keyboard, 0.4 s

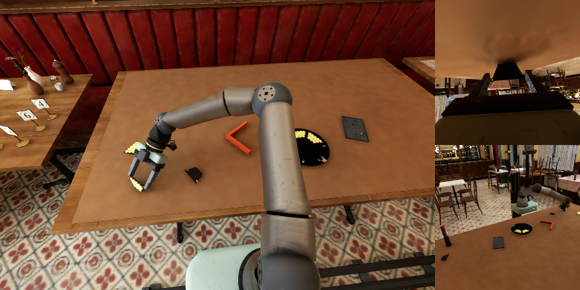R -278 612 350, -45 64 -62, 81 0 -59, 77. Base. Camera 652, 0 77 64, 100 0 0

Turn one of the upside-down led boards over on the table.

> d9 f3 w12 i2 l1 x2
